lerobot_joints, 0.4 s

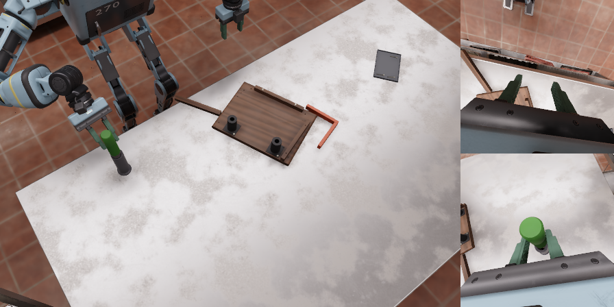R joints 79 59 -44 122 -134 77 -134, 573 -294 953, 70 7 -72, 10 -100 -1, 33. L joints 94 62 -57 129 -92 106 -117, 398 283 931, 0 0 -100, 0 100 0, 60. Torso joints 384. Base. Camera 1263 -353 1961, -39 29 -88, 58 81 1
{"right_j1.pos": 79.0, "right_j2.pos": 58.9, "right_j3.pos": -44.3, "right_j4.pos": 122.1, "right_j5.pos": -134.0, "right_j6.pos": 77.0, "right_j7.pos": -133.7, "right_grip.pos": 30, "left_j1.pos": 94.3, "left_j2.pos": 62.1, "left_j3.pos": -56.7, "left_j4.pos": 128.8, "left_j5.pos": -91.7, "left_j6.pos": 105.6, "left_j7.pos": -116.6, "left_grip.pos": 54, "t1.pos": 383.7, "forward.pos": 0.0, "left.pos": 0.0, "turn_left.pos": 0.0}

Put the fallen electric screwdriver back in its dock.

{"right_j1.pos": 78.6, "right_j2.pos": 58.9, "right_j3.pos": -44.6, "right_j4.pos": 121.9, "right_j5.pos": -134.5, "right_j6.pos": 76.6, "right_j7.pos": -133.8, "right_grip.pos": 0, "left_j1.pos": 94.3, "left_j2.pos": 62.0, "left_j3.pos": -56.8, "left_j4.pos": 128.7, "left_j5.pos": -91.8, "left_j6.pos": 105.6, "left_j7.pos": -116.6, "left_grip.pos": 54, "t1.pos": 383.7, "forward.pos": -0.1, "left.pos": 0.2, "turn_left.pos": 0.0}
